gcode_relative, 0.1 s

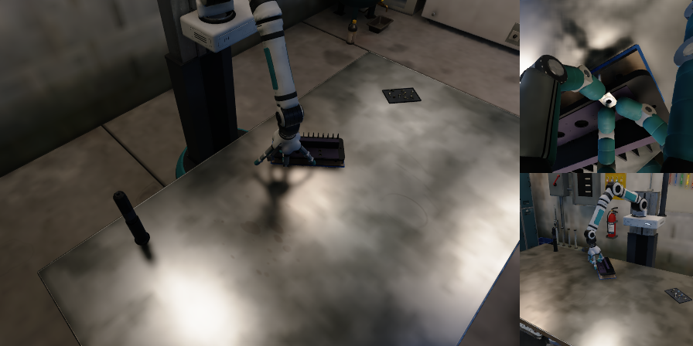R 561 -147 37, -16 15 -98, -68 70 22, 18, tips 0 -16 133, 104 -33 137, 11 14 132, -10 14 131, -103 -34 137. Base. Camera 1113 -834 973, -46 46 -76, 72 70 -1

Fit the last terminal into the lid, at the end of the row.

G91 G1 X0.4 Y-0.5 Z3.7 A0.0 B0.0 C0.0 S2.9
